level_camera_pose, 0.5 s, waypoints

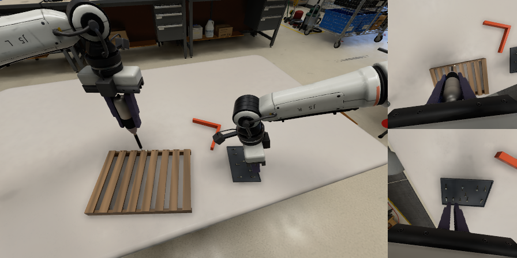R 211 486 262, 34 94 -4, 9 1 100, 10. L -193 339 331, 0 100 -3, 100 0 -3, 36. Base. Head 1 48. Camera 523, 0 74 67, 100 0 0
R553621316534594496509501600010 L452585333500600497600500497036 B500500500 E500500

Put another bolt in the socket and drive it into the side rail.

R553626315534594497509500600010 L452587333500600497600500498026
